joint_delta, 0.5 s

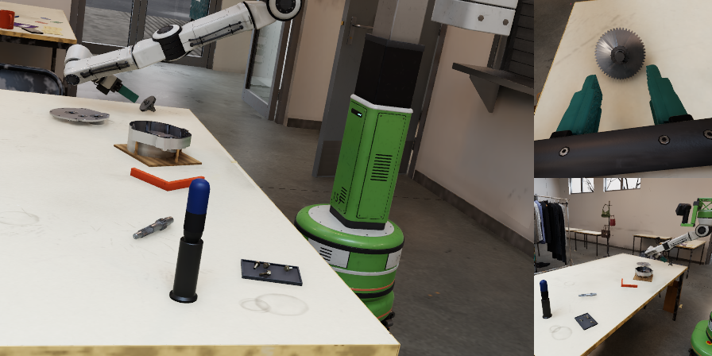R joints 4 59 79 22 -105 -115 -39, 724 -257 53, -86 -16 -49, -18 98 0, 50. Torso joints 416. Base. Camera 1095 2284 553, -33 -91 -27, -94 29 17

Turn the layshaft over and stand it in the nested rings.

R396477539734517587367480 B500500500
